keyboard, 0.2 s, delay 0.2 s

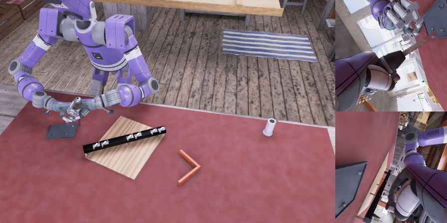R -476 1002 956, 53 26 -81, 84 0 55, 0, tips 18 39 106, 20 51 108, 7 45 64, -11 42 57. L -452 899 869, -50 18 -85, 87 16 -48, 0, tips 36 -65 102, 20 -36 70, 5 -35 69, -9 -32 65. Base. Camera 1082, 0 70 72, 100 1 0

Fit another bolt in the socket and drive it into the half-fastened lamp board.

L> a9 r16 w6 k1 q4 l5
